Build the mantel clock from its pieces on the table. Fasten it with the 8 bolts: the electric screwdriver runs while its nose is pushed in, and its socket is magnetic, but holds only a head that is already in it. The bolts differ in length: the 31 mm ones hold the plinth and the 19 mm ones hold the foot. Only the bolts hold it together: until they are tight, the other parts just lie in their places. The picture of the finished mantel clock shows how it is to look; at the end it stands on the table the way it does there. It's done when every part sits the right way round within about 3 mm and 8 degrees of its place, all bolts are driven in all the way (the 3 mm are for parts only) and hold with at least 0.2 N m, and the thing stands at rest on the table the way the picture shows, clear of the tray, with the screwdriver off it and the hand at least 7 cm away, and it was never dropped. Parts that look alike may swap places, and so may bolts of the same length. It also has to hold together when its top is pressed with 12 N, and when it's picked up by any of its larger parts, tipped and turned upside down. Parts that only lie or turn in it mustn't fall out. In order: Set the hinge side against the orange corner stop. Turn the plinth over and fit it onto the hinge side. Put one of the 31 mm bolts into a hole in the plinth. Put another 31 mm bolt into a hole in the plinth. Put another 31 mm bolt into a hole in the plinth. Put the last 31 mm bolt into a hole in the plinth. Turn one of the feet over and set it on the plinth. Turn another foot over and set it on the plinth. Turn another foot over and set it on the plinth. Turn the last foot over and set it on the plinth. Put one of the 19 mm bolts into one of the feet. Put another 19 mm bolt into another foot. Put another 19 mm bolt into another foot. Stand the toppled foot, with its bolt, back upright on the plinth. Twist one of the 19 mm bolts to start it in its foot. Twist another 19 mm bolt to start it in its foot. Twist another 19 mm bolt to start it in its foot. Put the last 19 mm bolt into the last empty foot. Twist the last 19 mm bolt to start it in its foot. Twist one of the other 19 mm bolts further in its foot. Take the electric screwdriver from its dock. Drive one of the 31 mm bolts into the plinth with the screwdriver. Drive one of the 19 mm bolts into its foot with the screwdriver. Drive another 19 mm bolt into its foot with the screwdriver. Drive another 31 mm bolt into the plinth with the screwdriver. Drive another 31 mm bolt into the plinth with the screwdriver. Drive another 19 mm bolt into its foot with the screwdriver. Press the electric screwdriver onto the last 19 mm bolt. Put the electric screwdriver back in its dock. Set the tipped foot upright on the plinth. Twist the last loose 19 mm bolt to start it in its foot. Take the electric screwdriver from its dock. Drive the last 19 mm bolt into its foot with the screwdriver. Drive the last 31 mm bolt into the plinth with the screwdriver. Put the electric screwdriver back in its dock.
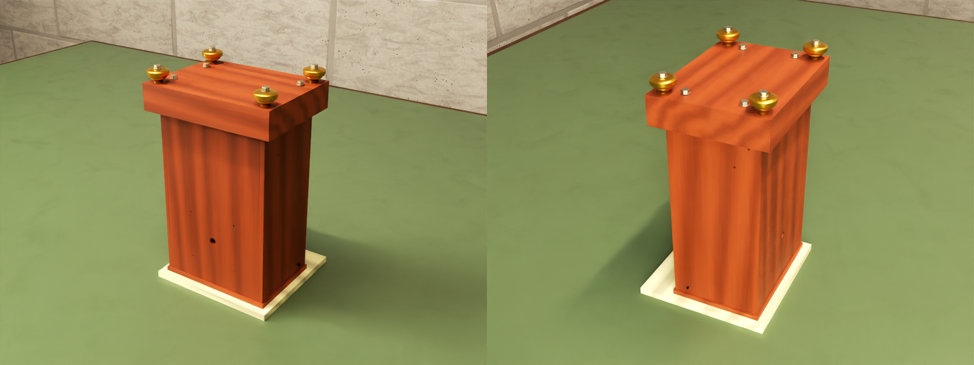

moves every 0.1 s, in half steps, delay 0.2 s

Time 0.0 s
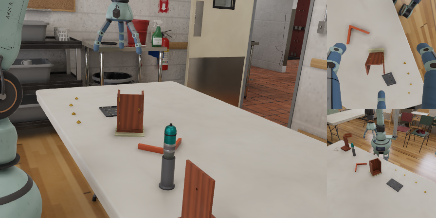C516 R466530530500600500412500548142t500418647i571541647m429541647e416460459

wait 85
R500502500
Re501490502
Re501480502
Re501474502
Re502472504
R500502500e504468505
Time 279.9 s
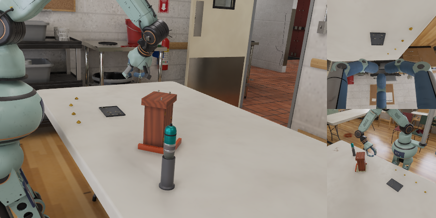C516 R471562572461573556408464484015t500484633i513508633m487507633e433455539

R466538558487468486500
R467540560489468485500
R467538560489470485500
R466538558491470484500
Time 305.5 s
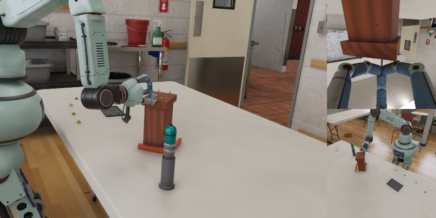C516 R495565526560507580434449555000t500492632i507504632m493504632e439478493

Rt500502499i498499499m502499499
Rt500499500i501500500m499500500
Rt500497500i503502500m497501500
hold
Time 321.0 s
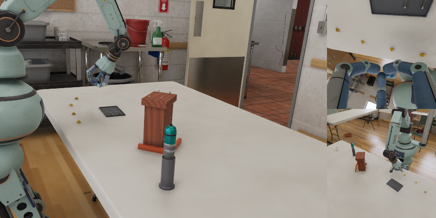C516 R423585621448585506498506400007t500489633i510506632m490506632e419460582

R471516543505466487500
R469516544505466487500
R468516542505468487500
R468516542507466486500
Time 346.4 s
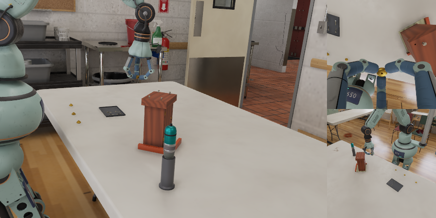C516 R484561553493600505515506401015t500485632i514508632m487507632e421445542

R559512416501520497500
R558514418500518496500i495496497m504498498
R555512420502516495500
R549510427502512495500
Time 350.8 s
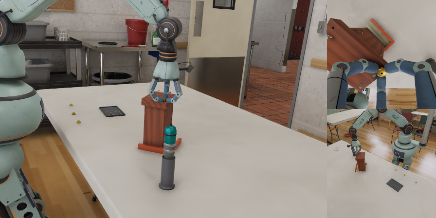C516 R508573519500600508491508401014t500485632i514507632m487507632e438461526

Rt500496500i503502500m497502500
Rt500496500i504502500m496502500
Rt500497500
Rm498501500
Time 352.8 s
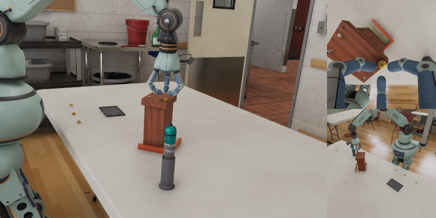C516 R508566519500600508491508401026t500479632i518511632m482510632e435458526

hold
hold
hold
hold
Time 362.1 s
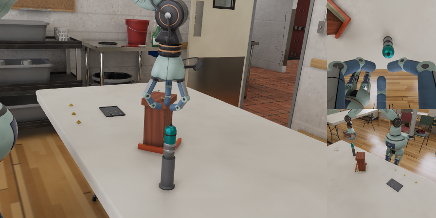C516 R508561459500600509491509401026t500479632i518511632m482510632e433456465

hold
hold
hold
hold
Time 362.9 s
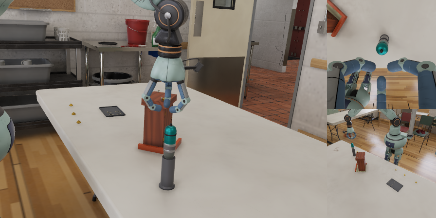C516 R508561456500600509491509401026t500479632i518511632m482510632e433456463

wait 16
R494502507500498500500
R486506519499496503500
R477510534500494504500
R469514548499492507500
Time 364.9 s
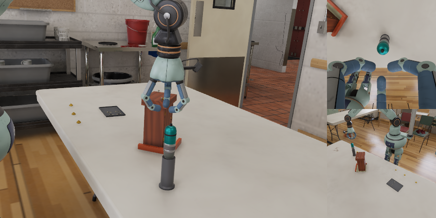C516 R506562458499600509492509401026t500479632i518511632m482510632e433455464

R459516561499488509500
R449520574499486509500
R444522578498484510500
R444524578498482510500t500502500i498499500m501499500
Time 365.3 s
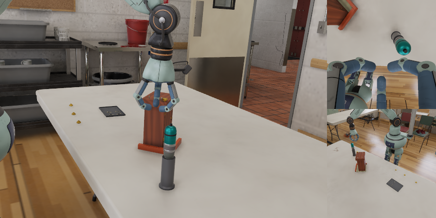C516 R497566471493599508500508400026t500479632i518511632m482510632e431453470

R444524578498480510500t500502499i498499499m502499499
R444524578497480508500t500505498i494496497m506497497
R443524581499478507500t500507496i491494494m510495494
R445522585499478507500
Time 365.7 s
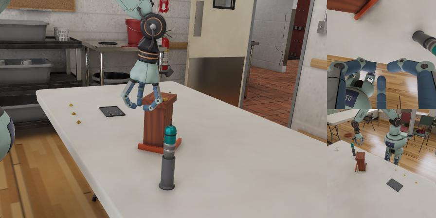C516 R485571489486599503514505401021t500481632i516509631m484509631e429452480

R444522583499478507500t500497502i503502503m497501503
R442524582498476505500m494503505
R440526583498474505500
R440524583497474503500t500501501i501501502m499501502
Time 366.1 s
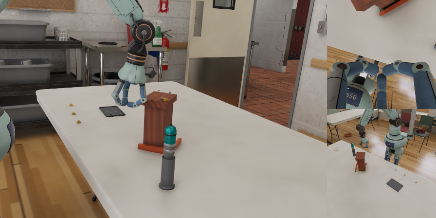C516 R472576507481598498532504405016t500483631i513507631m487508631e426452491

R440526583497474503500t500502499i498499499m502499499
R442524584499474503500t500504498i494497497m505497497
R444524583501474502500t500501500i500499500m501500500
R442524584500474500500t500500501i501500501
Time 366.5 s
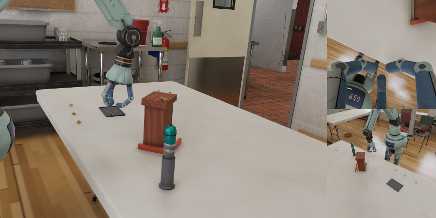C516 R459582525480598492550503414016t500484631i513508632m487508631e423454503

R442526584500474500500m498501502
R442526582502474499500
R440524583504474498500
R443522581504476498500t500502500i498499500m502499500
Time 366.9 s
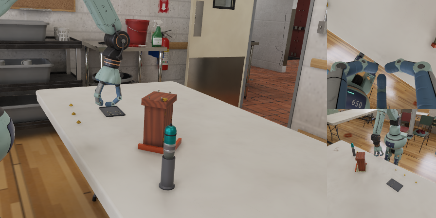C516 R446587544482598487567502426016t500484632i514508632m486508632e418457516

R444524583503476497500t500502499i497499499m502499499
R442528582503476497500t500505497i494497496m506497496
R443526581506476498500t500507496i491495494m508495494
R445526580507476497500i493496495
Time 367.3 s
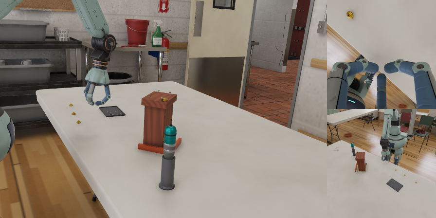C516 R434593562487598486580501440011t500486631i511507631m488507631e411462528

R444524583508478494500t500507496i491495494m509495494
R443522585508480494500t500506498i491496495m509495495
R442524584509480496500t500505498i492497496m508496496
R443524579509480496500t500496504i503503504m497502504
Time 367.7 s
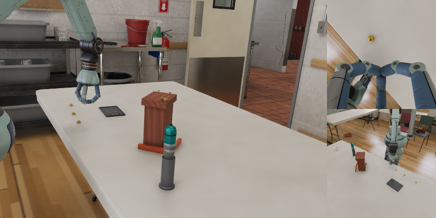C516 R422598581493599489589501454000t500492629i507502628m493503628e403468539

R442522577511482495500t500496503
R443522575511484495500m497502503
R448522566509486496500
R457520556510488498500
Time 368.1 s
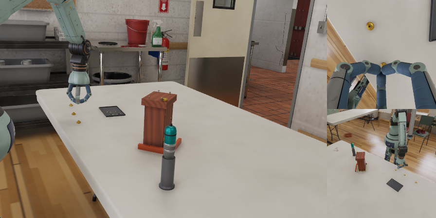C516 R409603598498600495595500467006t500489632i509505632m490505632e394475547

R472524536508492499500
R488532514
R499524503502498499500
R500510500
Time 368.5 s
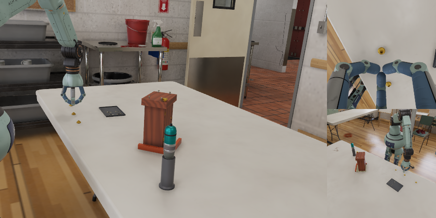C516 R403609606500600499596500473007t500488632i510505632m490505632e390481552

hold
R500500500
hold
hold
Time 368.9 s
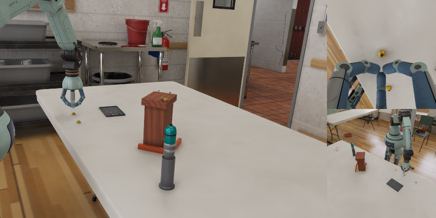C516 R403611606500600500597500474007t500488632i510505632m490505632e390481552

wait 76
R499506503
R497522512
R495532518
R496534515
R498530510501500502500
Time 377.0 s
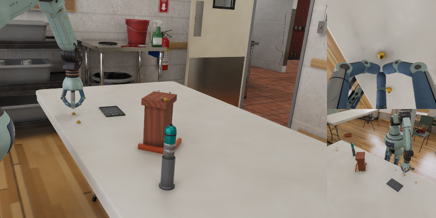C516 R402614608500600499597500474007t500488632i510505632m490505632e390486554

R498522505
R498514501
hold
R500502500
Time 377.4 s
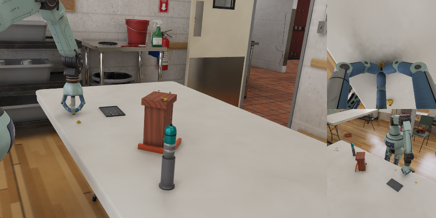C516 R402619610499600499597501474007t500488632i510505632m490505632e390490556

hold
hold
Ri500501501
Rm501500500
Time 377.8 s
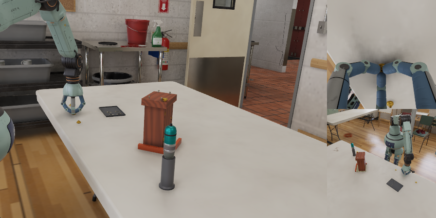C516 R401619610499600500597501474007t500488632i510505632m490506632e390490556

hold
hold
hold
R500504500
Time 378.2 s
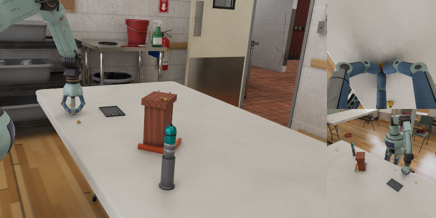C516 R401619610499600500597501474007t500488632i510506632m490506633e390490556

R504506498
R507506497501500506500
R509506496503500518500
R512506497508500529500
R514506496510500533500t500502500i500501502m501500501
R514506496508500534500
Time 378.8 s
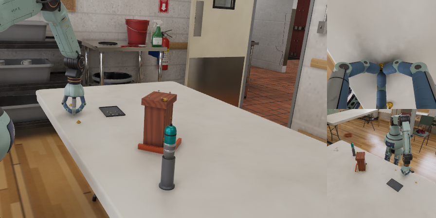C516 R402620610491600502596510474008t500487633i510506632m490506632e395491554

R512506497508500534500
R514506496508500534500t500505498
R514506496509500535500
R512506497511500535500t500506497
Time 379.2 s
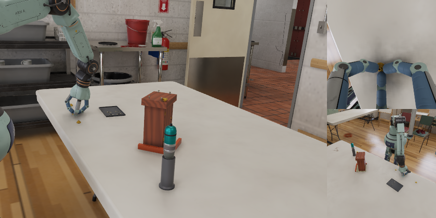C516 R404620609467594508591534475009t500485635i510506634m491505633e405496552

R512506497510500533500i500500499
R514506496510500533500t500506496m500500499
R514504496508500534500t500507496i500499499m499500499
R512502497506500524500
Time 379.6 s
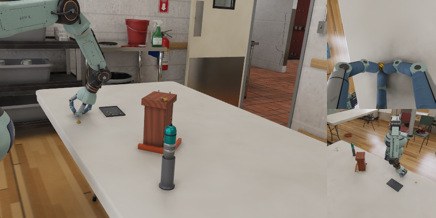C516 R405619609445582514579557479008t500487634i510506633m491506633e413505549

R510502498502502504500
R508504499498502490500t500505497i500501500
R507504497496500486500
R508504499497500488500
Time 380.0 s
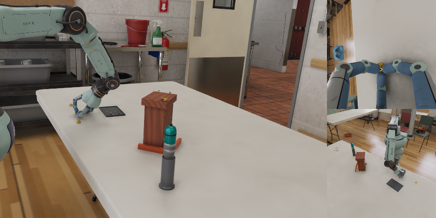C516 R407619609436575517573566480007t500488633i510505633m490506632e416508548

R508504499
R508504499t500500501
R510502498501500502500t500498502
R510500498
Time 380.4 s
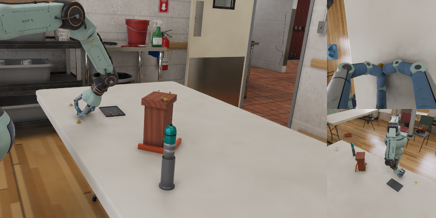C516 R409619608441579516577561479004t500493629i510506633m490506632e416506548

R512502497t500497502
R514504496t500497502
R514504496
R510504498
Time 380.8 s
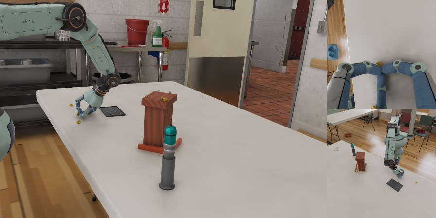C516 R412619608440579516576562479005t500491631i510505632m490505632e417507547

R506504498t500499500
hold
Rm500502501
Ri500503501m500503501
